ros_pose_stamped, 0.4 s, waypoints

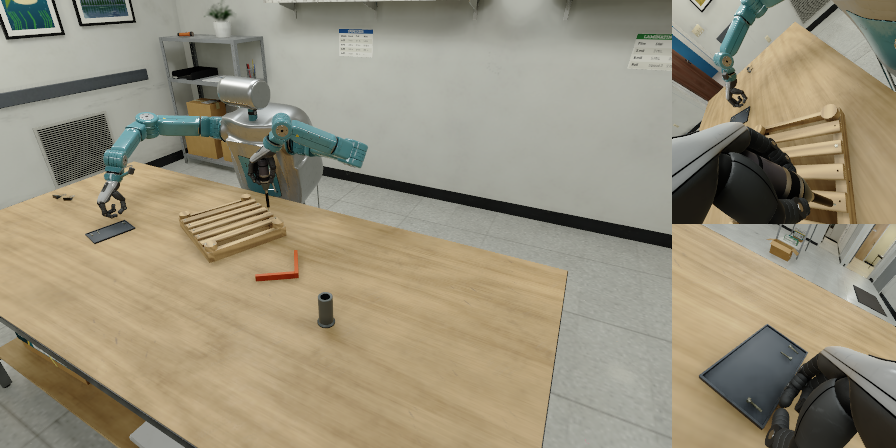R 704 -270 26, -11 26 -96, 98 -14 -15, 0, tips 18 37 106, 19 57 108, 7 43 74. L 452 275 189, 0 10 -99, -26 96 10, 25, tips 19 -28 124, 24 -67 125, 6 -68 124. Base. Camera 1487 1180 761, -75 -45 -49, -50 87 -2
right_pose: {position: {x: 0.7040, y: -0.2697, z: 0.0262}, orientation: {x: -0.753, y: -0.642, z: -0.043, w: 0.137}}
right_gripper: {position: 0.0000}
right_thumb: {thumb_x: 0.0179, thumb_y: 0.0372, thumb_z: 0.1062}
right_index: {index_x: 0.0190, index_y: 0.0570, index_z: 0.1082}
right_middle: {middle_x: 0.0065, middle_y: 0.0434, middle_z: 0.0744}
left_pose: {position: {x: 0.4519, y: 0.2751, z: 0.1887}, orientation: {x: -0.131, y: 0.990, z: 0.050, w: 0.008}}
left_gripper: {position: 0.0250}
left_thumb: {thumb_x: 0.0185, thumb_y: -0.0275, thumb_z: 0.1235}
left_index: {index_x: 0.0242, index_y: -0.0674, index_z: 0.1246}
left_middle: {middle_x: 0.0057, middle_y: -0.0676, middle_z: 0.1237}
base: {forward: 0.0000, left: 0.0000, turn_left: 0.000}

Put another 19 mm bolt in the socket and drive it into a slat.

right_pose: {position: {x: 0.7039, y: -0.2698, z: 0.0263}, orientation: {x: -0.753, y: -0.642, z: -0.043, w: 0.137}}
right_thumb: {thumb_x: 0.0179, thumb_y: 0.0371, thumb_z: 0.1062}
right_middle: {middle_x: 0.0065, middle_y: 0.0434, middle_z: 0.0745}
left_pose: {position: {x: 0.4479, y: 0.2715, z: 0.1857}, orientation: {x: -0.131, y: 0.990, z: 0.050, w: 0.008}}
left_gripper: {position: 0.0094}
left_thumb: {thumb_x: 0.0195, thumb_y: -0.0586, thumb_z: 0.1114}
left_index: {index_x: 0.0216, index_y: -0.0506, index_z: 0.1187}
left_middle: {middle_x: 0.0057, middle_y: -0.0526, middle_z: 0.1167}
